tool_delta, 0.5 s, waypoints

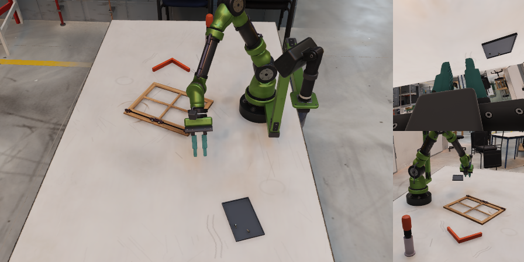R 8 940 873, 6 74 -67, 100 -4 3, 22. Camera 1043, 0 69 72, 100 1 0

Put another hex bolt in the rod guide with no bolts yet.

R388593623482541468500
